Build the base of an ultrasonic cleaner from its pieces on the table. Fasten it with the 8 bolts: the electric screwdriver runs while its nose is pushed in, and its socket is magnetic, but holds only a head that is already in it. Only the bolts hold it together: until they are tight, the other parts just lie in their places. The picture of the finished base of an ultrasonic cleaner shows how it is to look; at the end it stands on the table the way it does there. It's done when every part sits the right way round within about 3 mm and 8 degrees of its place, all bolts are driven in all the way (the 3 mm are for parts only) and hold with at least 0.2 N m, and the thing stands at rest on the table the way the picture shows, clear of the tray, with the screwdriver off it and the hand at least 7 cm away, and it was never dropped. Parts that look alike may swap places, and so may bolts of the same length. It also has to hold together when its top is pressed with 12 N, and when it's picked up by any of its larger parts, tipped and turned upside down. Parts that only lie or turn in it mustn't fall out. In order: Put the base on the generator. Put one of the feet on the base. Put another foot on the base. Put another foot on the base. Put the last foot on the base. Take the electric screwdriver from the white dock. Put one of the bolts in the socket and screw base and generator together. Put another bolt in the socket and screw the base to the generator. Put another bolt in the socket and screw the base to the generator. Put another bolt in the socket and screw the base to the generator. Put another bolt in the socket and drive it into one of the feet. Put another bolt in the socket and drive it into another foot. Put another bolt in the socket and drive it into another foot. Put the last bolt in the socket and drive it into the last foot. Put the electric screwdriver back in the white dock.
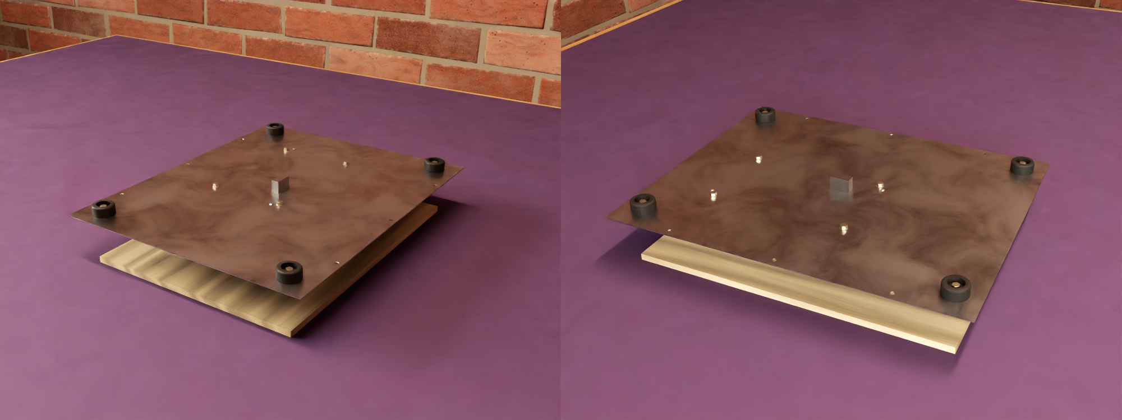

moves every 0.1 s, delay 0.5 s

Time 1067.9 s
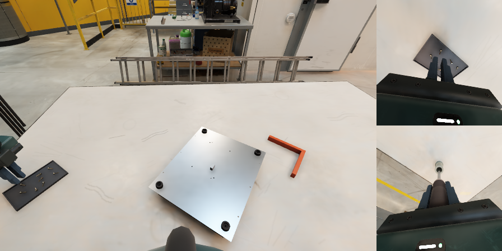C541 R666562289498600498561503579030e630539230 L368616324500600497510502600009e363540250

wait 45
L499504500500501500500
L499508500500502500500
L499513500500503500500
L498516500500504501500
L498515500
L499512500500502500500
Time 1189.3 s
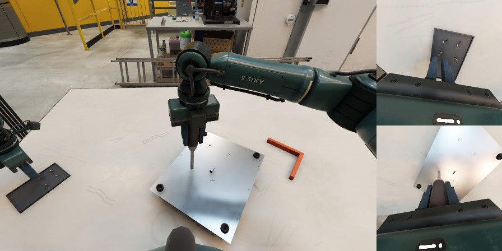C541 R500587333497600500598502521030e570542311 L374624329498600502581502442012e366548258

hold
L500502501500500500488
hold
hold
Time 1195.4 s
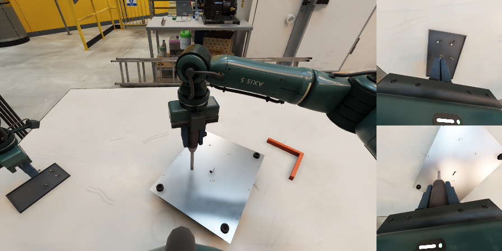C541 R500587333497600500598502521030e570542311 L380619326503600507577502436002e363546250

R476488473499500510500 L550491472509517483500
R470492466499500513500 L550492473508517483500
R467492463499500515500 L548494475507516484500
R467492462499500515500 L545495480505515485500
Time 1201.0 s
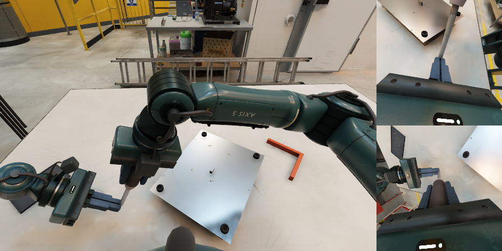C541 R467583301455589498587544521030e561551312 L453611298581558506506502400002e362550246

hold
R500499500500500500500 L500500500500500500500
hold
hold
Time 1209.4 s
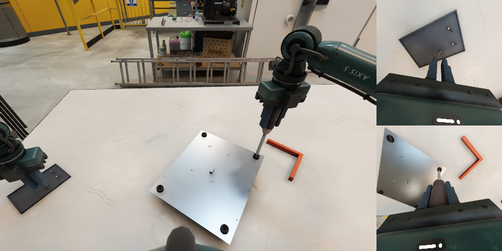C541 R554582345497600500598503522030e605544292 L385622322499600499593502536011e363550250

R500504500
R499503500
hold
hold
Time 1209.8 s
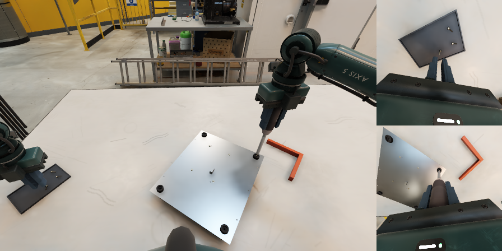C541 R555584346497600500598503522030e605545292 L385622322499600499593502536011e363550250

R500502500
R500501500
hold
R500501500
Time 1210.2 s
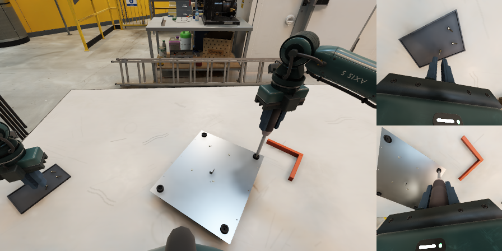C541 R555584346497600500598503521030e605545292 L385622322499600499593502536011e363550250

hold
R499500500
hold
hold
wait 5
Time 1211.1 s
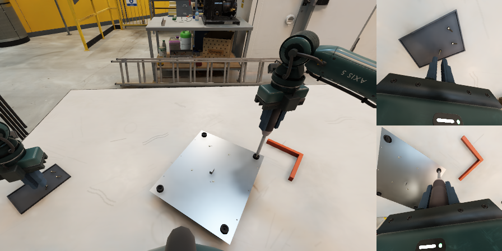C541 R555584346497600500598503521030e605545292 L385622322499600499593502536011e363550250

hold
hold
R500501500
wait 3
Re497517501
hold
R500500500
hold
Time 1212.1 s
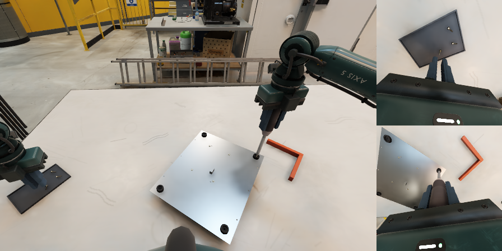C541 R555584346497600500598503522030e605545292 L385622322499600499593502536011e363550250

hold
hold
hold
hold
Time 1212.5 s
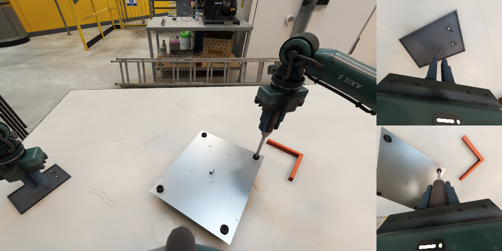C541 R555585346497600500598503521030e604549292 L385622322499600499593502536011e363550250

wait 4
R500498500
hold
hold
R500501500
R500502500
R500503500
R500502500
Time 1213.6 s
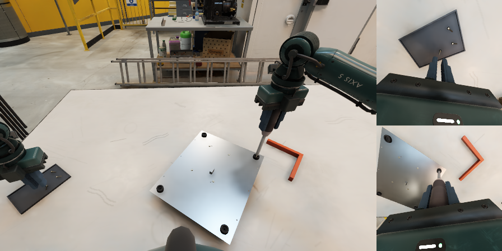C541 R555585346497600500598503521030e604549293 L385622322499600499593502536011e363550250

R500502499
hold
R500501500
R500501500
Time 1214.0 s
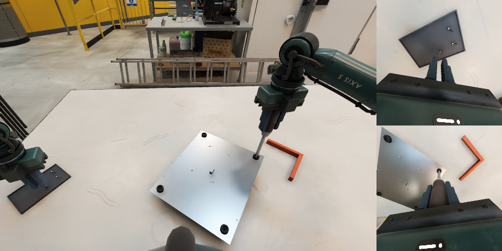C541 R555585346497600500598503521030e604550292 L385622322499600499593502536011e363550250

hold
hold
R500501499
hold
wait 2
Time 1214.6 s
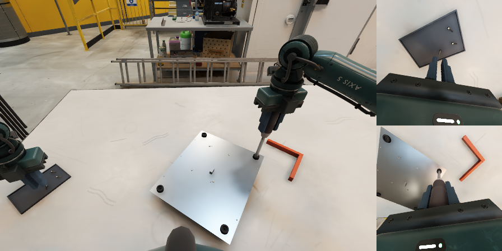C541 R555586346497600500598503522030e604550292 L385622322499600499593502536011e363550250

R500500500
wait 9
Re497511501
hold
hold
hold
hold
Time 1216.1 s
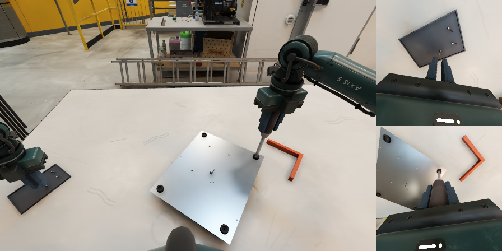C541 R555586346497600500598503522030e604550292 L385622322499600499593502536011e363550250

hold
hold
hold
hold
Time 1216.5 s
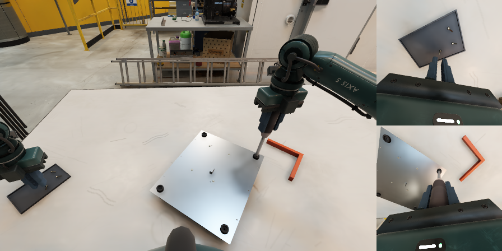C541 R555586346497600500598503522030e604552293 L385622322499600499593502536011e363550250

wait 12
R500501500 L499503502
R500503499e502496499 L498507503500501501500
R500504500 L497512505500503501500
R500505500e502495499 L497515506500503500500
R500505500 L498514505501502500500
R500505500 L499512503501502501500
L500509502
L500506501
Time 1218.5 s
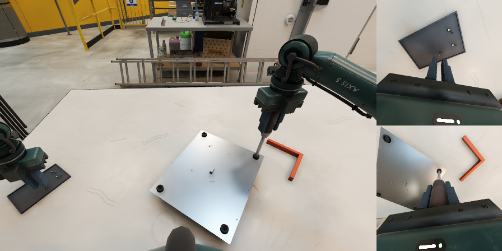C541 R555586346497600500598503522030e604551292 L384624323498600499594502535011e364551252

hold
hold
L500502500500500500495
hold
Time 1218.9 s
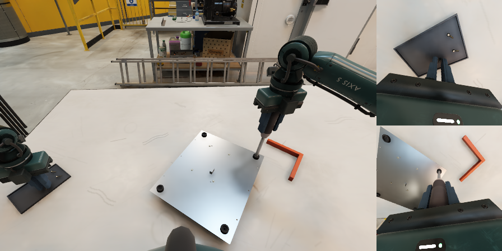C541 R555587346497600500598503522030e604550293 L383630325497600500595503531011e365553254

R500505500
hold
hold
hold
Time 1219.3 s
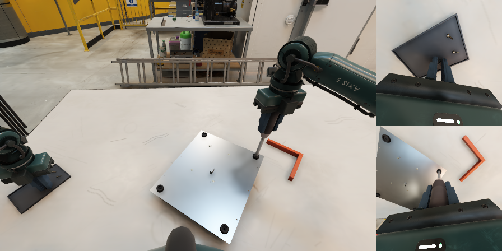C541 R555587346497600500598503522030e604550293 L383630325497600500595503531011e365553254

hold
hold
hold
hold
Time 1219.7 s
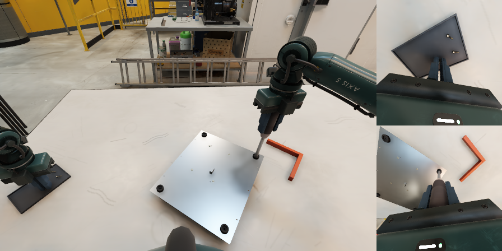C541 R555587346497600500598503522030e604550293 L383630325497600500595503531006e365553254

R500505499
L499500500
L499498500
L498495501
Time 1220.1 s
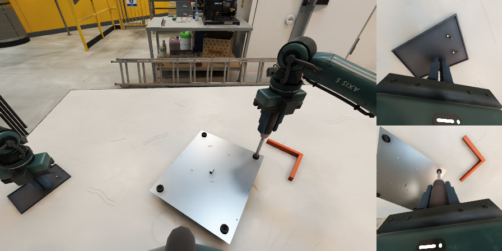C541 R555587346497600500598503522030e604550293 L383630325497600500595503531006e365553254

L497493502
L496497503
L496503503
L498506502
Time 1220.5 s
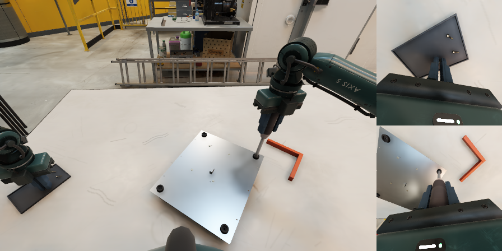C541 R555587346497600501598503522030e605550292 L383630325497600500595503531006e365553253

L500505501
R500505500
L500501501500500500505
hold
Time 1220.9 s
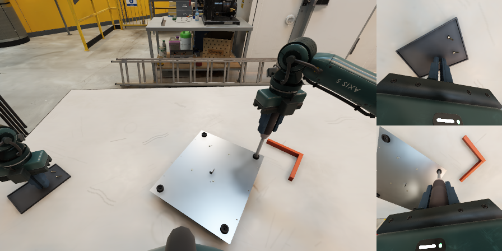C541 R555587346497600501598503522030e605550292 L382628326497600500595503531006e365553254

hold
hold
hold
L500500500
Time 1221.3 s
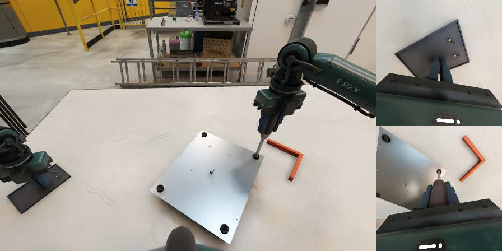C541 R555588346497600500598503522030e605550292 L382630326497600500595503531006e365554254

hold
hold
hold
R500505500 L500497500
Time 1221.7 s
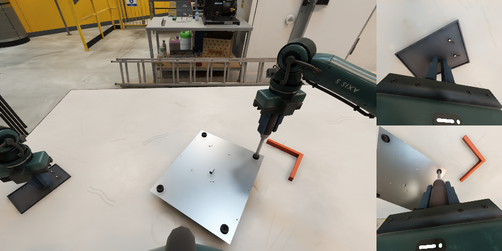C541 R555588346497600500598503522030e604550292 L382630326497600500595503531011e365554254

L500493500500500500503
L501486498
L502482495
R500504500500501500500 L502484495499500500495
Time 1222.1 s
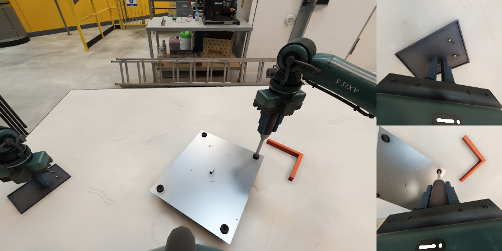C541 R555588346497600500598503522030e604550292 L382630326497600500595503531011e365554254

L502489496
L501494498
hold
hold
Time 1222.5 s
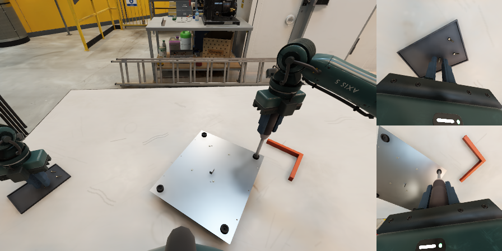C541 R555588346497600500598503522030e604551292 L382626326497600500595503531014e364552252

hold
hold
hold
hold
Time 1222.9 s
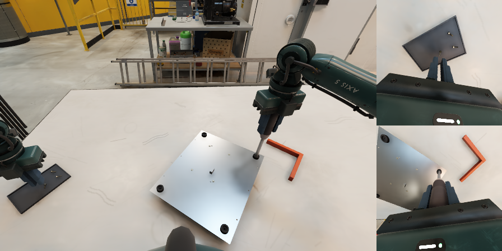C541 R555588346497600500598503521030e604551292 L382621324497600499595503531009e364551251

hold
hold
hold
hold
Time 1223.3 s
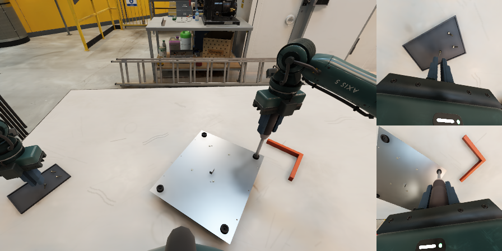C541 R555588346497600500598503521030e604551292 L382621324497600499595503531009e364551251

hold
L500500500
hold
hold
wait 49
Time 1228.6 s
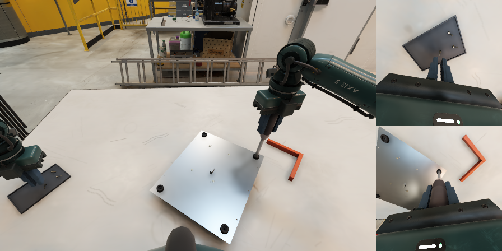C541 R555588346497600500598503521030e604551292 L382621324497600499595503531009e364551251

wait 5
L500502500
L500505500
L500510500
L500515501
L500516500
L500514500
L500510500
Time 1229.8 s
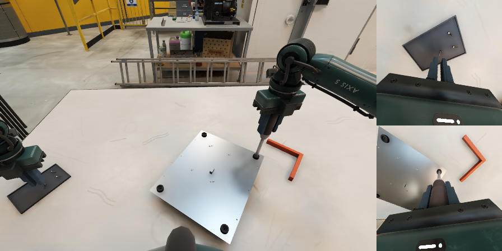C541 R555588346497600500598503521030e604551292 L382622324497600499595503531009e364551251

L500507500501501500500e500498501
L500504500
L500502500500500500500
hold
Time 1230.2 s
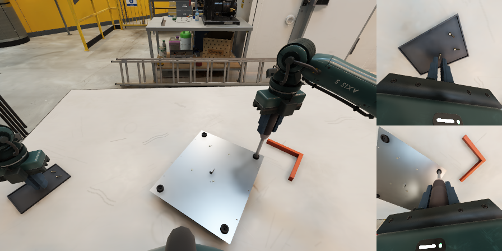C541 R555588346497600500598503521030e604551292 L382628324497600499595503531009e364553252

L500502500500500500491
hold
hold
hold
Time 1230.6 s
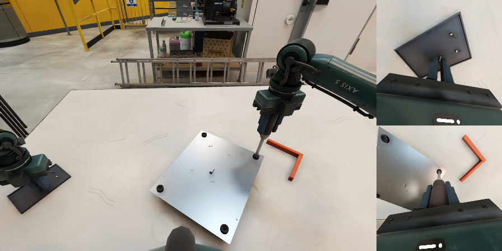C541 R555588346497600500598503521030e604551293 L382630324497600500595502531009e364552253

hold
hold
hold
hold
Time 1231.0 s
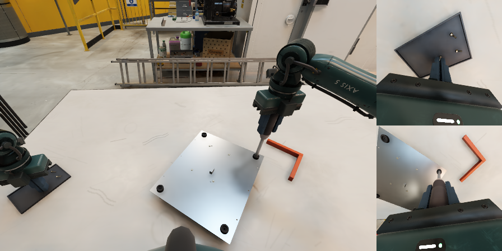C541 R555588346497600500598503521030e604551293 L382630324497600500595503531002e364552252

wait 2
L501500500
L501496500
L500490500
L500483501
L500481501
L500484500
L500491500
L500496501
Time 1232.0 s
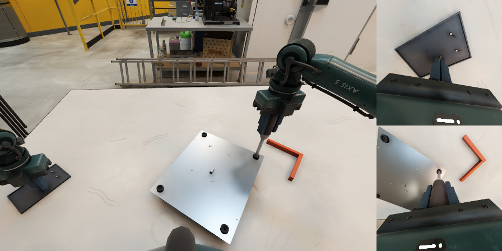C541 R555588346497600500598503521030e604551292 L383628324497600500595502531002e364552252

hold
hold
hold
hold
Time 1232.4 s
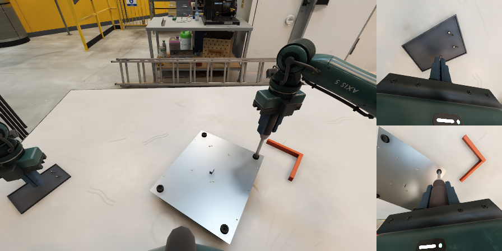C541 R555588346497600500598503521030e604551292 L382622324497600500595503531002e363550251

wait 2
R500503500 L503500499500503500500
R500502500 L508498496501508500500
R500499500 L515495493503516500500
R500496500 L522491489505524500500
R500492499 L526490487507529499500
R500485499e502487500 L527491486509529498500
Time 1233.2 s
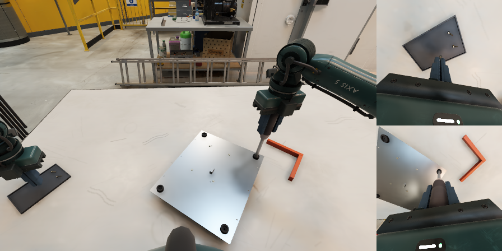C541 R555588346497600500598503521030e604551292 L383621324497600500595502530002e363550251

R495482497500500501500 L527492486511528497500
R487483493500500502500 L527494487512528496500
R475487486500500504500 L528494489513527494500
R463493480500500506500e494498505 L528495488514526492500
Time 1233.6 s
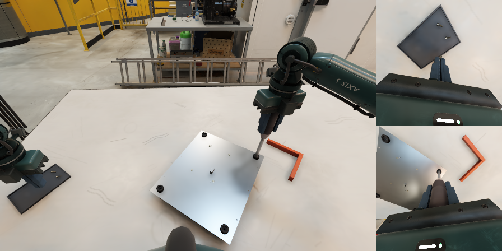C541 R555587345497600500598503521030e604550292 L390618319498600506600502503002e362548245

R456497476500500506500 L528495487514526490500e500490476
R453497474499500507500 L529494487514526488500
R453496474499500507500e487502510 L530494487512526487500
R454495474500500507500 L529493486511526487500e501496489
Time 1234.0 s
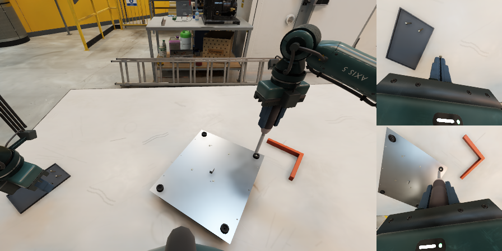C541 R551580343495600500598505521030e604545293 L402614312508597522592501461002e361544235

R453497474500500507500e483502511 L529494487510525487500
R453497475499500508500 L530496488509523487500e500506502
R454496476499500508500e479501513 L532497491507521488500
R454498475499500507500 L534500493505518489500e499513516
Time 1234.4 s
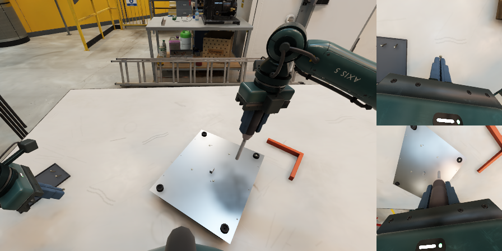C541 R532578333485599500597514521030e599546297 L414611306534588533571500429002e361539226

R453494475500500507500 L535499496503516491500
R453496474500500507500 L535502498502513492500
R454497475500500507500 L536504499502512493500
R454495475500500508500 L535502499502511493500
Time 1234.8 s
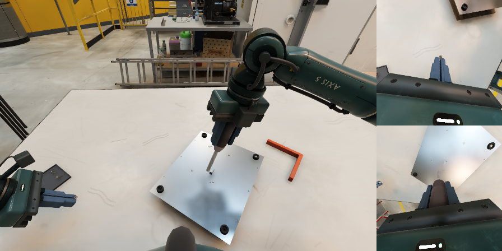C541 R512577322475597499595525521030e590548303 L426609300560575528542501409002e361541226

R456496476500500507500 L530501499501510493500e504511525
R459499479499500506500e467506507 L522501499501507495500
R469503485499500505500 L514501500501504497500
R482507492500500503500
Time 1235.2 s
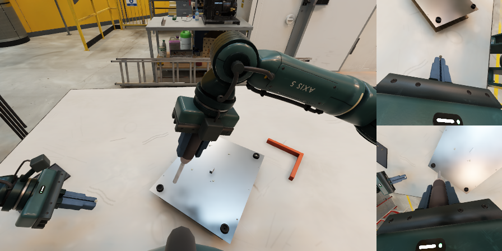C541 R491576311466594499592534520030e577547308 L441610298575565516520501402002e361546237

R493506498
hold
hold
hold
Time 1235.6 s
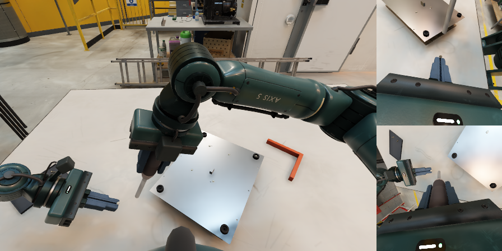C541 R473575301457590498588543520030e564550312 L452611298581558507508501400002e362551245

hold
hold
hold
hold
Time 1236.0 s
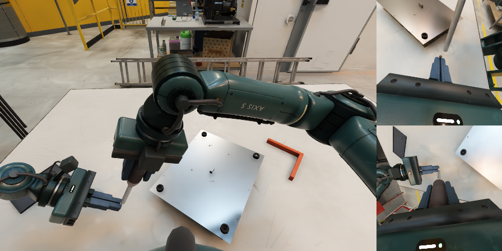C541 R470577300455590499588544520030e563550312 L453610298582557507507502400002e362551245

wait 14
R499500500
R498502501
R497504502
R497505503
R498505502
R498504501
R498504500
R498504500
